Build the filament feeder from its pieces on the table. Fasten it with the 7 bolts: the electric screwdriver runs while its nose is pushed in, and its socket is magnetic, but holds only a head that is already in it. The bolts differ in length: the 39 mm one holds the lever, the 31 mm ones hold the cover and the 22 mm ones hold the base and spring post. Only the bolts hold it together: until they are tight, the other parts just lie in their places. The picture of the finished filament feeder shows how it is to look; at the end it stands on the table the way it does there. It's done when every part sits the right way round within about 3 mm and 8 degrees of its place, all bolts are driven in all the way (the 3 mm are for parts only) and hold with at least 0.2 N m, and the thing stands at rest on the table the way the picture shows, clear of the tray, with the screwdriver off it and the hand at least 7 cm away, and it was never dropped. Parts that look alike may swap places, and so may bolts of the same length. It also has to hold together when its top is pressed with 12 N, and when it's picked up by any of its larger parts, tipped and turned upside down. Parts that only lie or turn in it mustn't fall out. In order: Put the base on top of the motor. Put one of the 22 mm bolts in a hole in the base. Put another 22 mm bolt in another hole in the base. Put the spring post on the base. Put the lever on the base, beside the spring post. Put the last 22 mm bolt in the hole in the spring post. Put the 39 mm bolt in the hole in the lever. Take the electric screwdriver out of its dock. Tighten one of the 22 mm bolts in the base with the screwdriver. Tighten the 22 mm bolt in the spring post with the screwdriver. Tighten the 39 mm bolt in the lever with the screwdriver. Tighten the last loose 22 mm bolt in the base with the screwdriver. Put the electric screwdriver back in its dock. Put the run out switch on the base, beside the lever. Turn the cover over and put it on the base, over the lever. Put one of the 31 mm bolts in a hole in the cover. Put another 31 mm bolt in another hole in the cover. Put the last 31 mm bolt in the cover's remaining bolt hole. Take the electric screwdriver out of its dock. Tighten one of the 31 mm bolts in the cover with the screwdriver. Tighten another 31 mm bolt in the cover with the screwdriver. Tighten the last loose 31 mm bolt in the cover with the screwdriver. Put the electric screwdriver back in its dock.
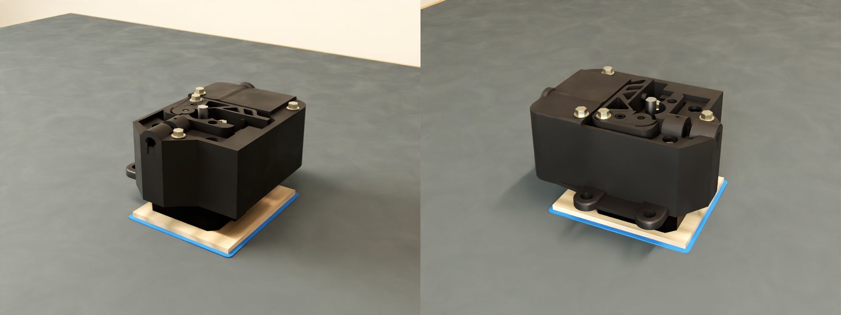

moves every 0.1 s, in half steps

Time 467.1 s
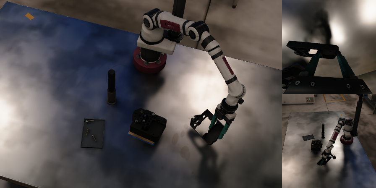C553 R603875485488598481553490416053

R456478489528516450500
R458480489528516450500
R456482487526516450500
R456486485526516448500
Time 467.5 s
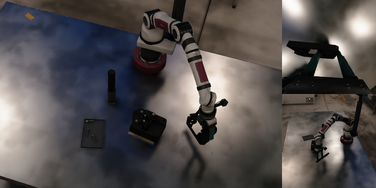C553 R594871483524597501539491408053

R458486485526516448500
R460490485524514449500
R462496485522514451500
R466504486519512457500
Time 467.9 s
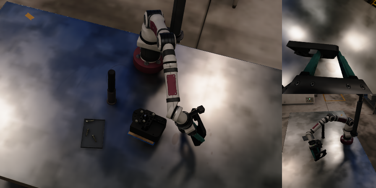C553 R585869479558580513526497403053

R472514489514510466500
R481522494507508477500
R492526497505504489500
R496524499
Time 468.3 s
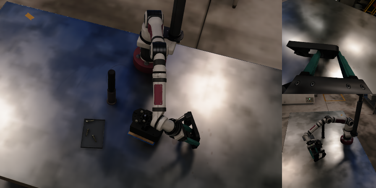C553 R582874478570570515522499402053

R498518500500500500500
R500508500
hold
hold
R500500500502500500500
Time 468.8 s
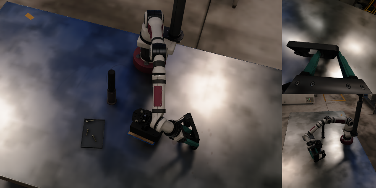C553 R582876478570570514521498402053

hold
hold
hold
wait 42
R500500500500500498500
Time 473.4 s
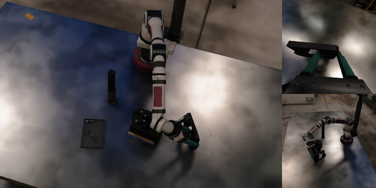C553 R582876478570570515521499402053

hold
R500502500
R500504500
R500506500
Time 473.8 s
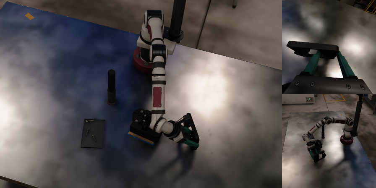C553 R582876478570570515521499402053

R498504500
R498504500
R500504500
R500506500
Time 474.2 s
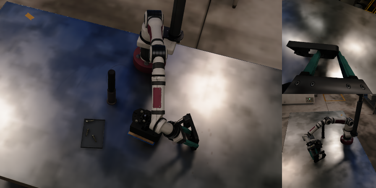C553 R582877478570569515521499402053

R500500500500500500500
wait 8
R500500500500500500514
R502500502
hold
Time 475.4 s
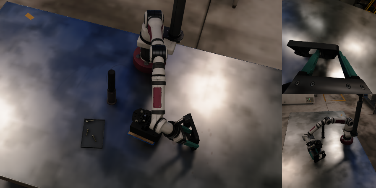C553 R582877478570570515521499402066

R500500500
hold
hold
hold
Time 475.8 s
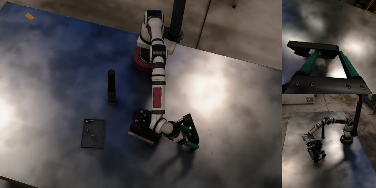C553 R582877478570570515521499402067

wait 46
R498498500
R496496499
R490490497
R483484496
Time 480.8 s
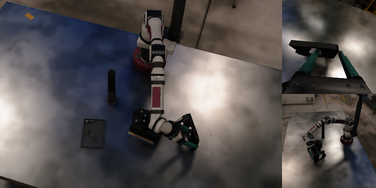C553 R580875478570570515521499402067

R479476494
R475470495498498502500
R475464497497496504500
R482458500495494507500
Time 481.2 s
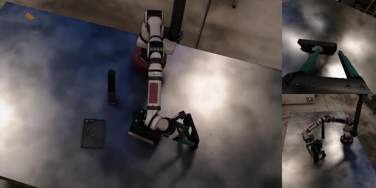C553 R575868477569571514523498403067

R491460505492490515500
R499464510487484524500
R504472516484478530500
R502480518482472536500
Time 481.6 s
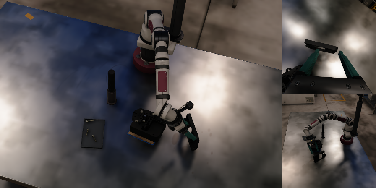C553 R575861479552584514536492407067

R502486520481468543500
R502490520479466545463
R502494520481464545500
R504498520486462546500
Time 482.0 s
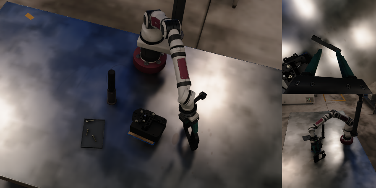C553 R575859483519598509561495421043

R504498520487462546500
R502496520490462548500
R502498520492464547500
R504498518494464547500
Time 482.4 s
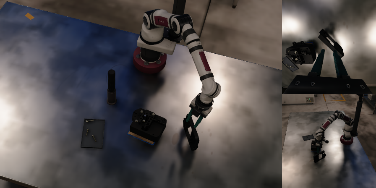C553 R575858487484599501579514440030

R504498518496464549500
R502498520498466551500
R504498520500466550500
R504498518502468550500
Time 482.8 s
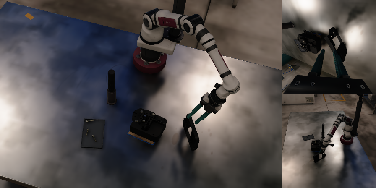C553 R576858491450586490582543462030

R504498518504468552500
R506498517506470552500
R508498519507472554500
R508498519509474555500
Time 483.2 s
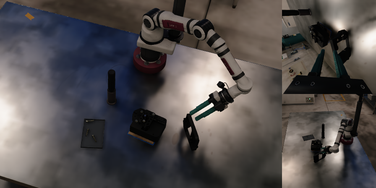C553 R578857494424561479565574481030

R506500517509478555500
R508504517509480555500
R510510519511482555500
R510518519511486555500
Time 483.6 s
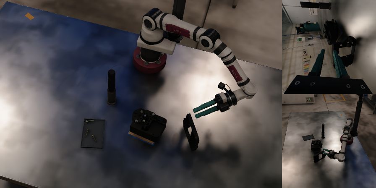C553 R580858498409528470532595494030

R510526517510488549500
R510532513509492541500
R507530509506494532500
R503526508502496520500
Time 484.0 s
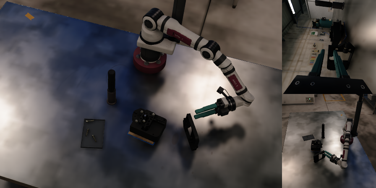C553 R582864501406504465504600500030

R500518502
R500508500500500502500
hold
hold
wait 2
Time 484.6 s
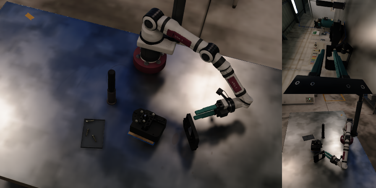C553 R582865501406502465502600500030

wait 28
R498500498
R496498497
R489498495500500502500
R485500494
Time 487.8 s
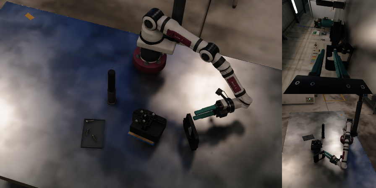C553 R581865500406502465502600500030

R483500492
R483500492
R487500494
R492500497
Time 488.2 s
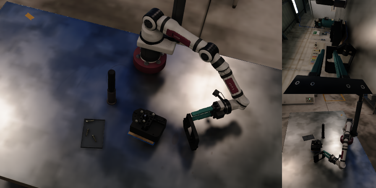C553 R578865499406501465501600500030

R496500499
hold
hold
R500500500500500500470
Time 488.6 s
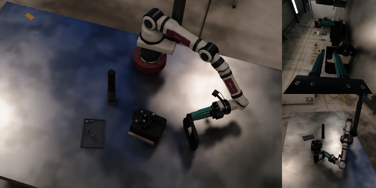C553 R577865498406501465501600500030

hold
hold
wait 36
R500500500
R500496500
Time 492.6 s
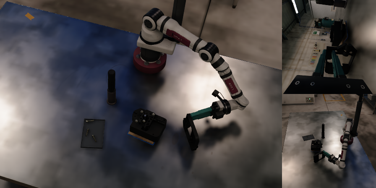C553 R577865498406501465501600500019

R500488500
R498470500502500500500
R494454501504502500500
R490436499506504497500
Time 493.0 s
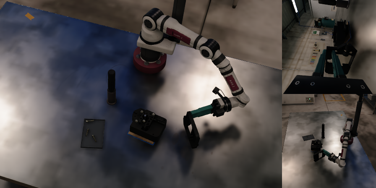C553 R577859498406503465502600502019

R486422500509504495500
R480414498515504490500
R472414499521506487500
R462422499528508480500
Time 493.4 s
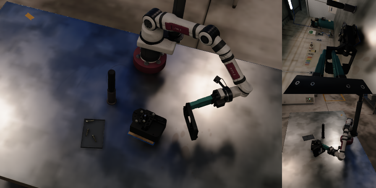C553 R572842498406513468510599513019

R451432498535508476500
R443448497541508469500
R439462495542506465500
R437472494542502463500
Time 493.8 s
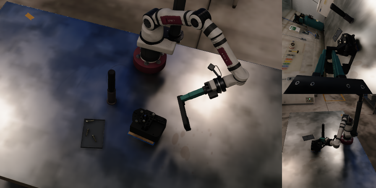C553 R561831497411542481532586540019

R437478494541498459500
R437484494537494455500
R437488494533492454500
R437494492531488454500
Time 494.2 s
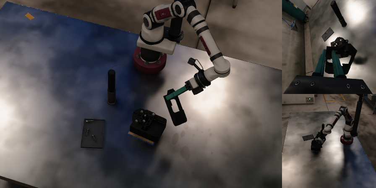C553 R547828495431572495553556563019

R438498491526486452500
R438504491520484449500
R438508489514482448500
R440514489510480450500
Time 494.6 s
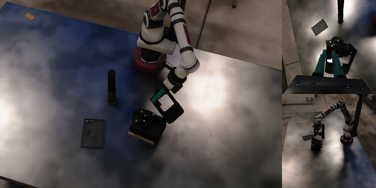C553 R534829493463593502559522578019

R444518491505480455500
R453524492499482460500
R459528493498484466500
R467532492495486472500
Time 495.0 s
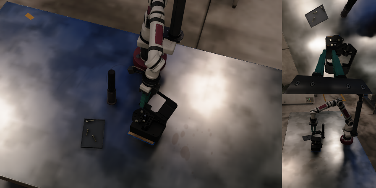C553 R523834491493600501552502586019

R473536493493490479500
R479540494496492484500
R483544496497494488500
R488548497497496492500
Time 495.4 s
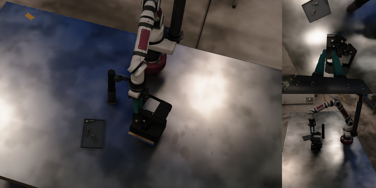C553 R519843489506600498546499589019

R492552499497496494500
R494554497497498494500
R492558497497498494500
R492552499497498494500
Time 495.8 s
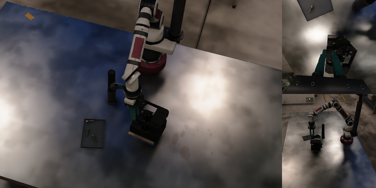C553 R517855489511599497544498590019

R496542500498498496500
R498528500
R498516500
hold
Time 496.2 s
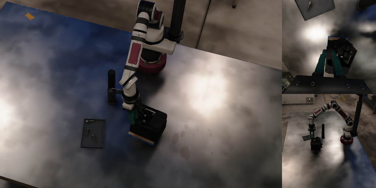C553 R516862489512599496543499590019

R500502500
hold
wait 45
R502500500502498498500
R502502500
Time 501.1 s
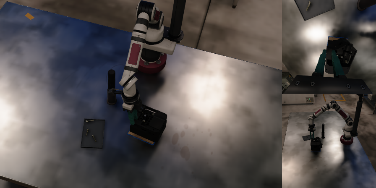C553 R516862489513599496543498590019

R502506500502498498500
R502508500
R500506500
R500504500
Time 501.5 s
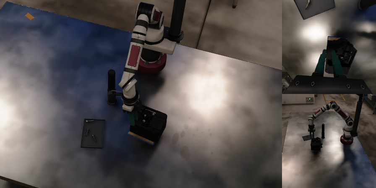C553 R516864489514599497542497591019

R502502502
R502502502
R502504502
R500506502
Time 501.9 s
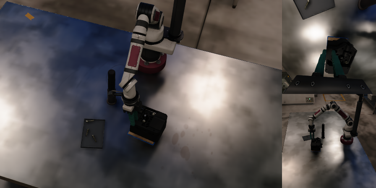C553 R517865489514599497542497591019

R500508500
R500508500
R500506500
R500506500
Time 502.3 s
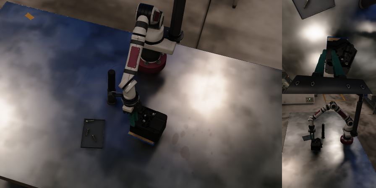C553 R517866489514599497542497591019

hold
hold
R502502502
hold
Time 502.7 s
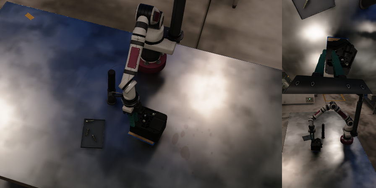C553 R517867489514599497542497591019

R502502502
hold
R502504502
hold
R502504500
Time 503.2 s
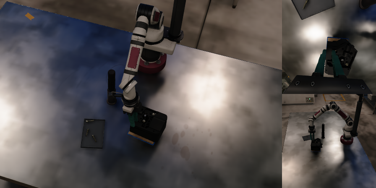C553 R517867489514599497543497590019

R502506500
R502506500
R502506500
R502506500
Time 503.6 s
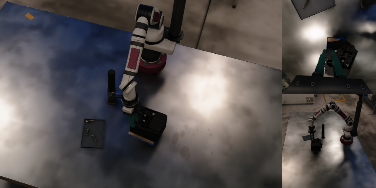C553 R517868489514599497542497591019

R502506500
hold
R500500500
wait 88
R502500500
hold
R500500500500498502500
R500498500500500502500
R500498500500500502500
R500500500498500502500
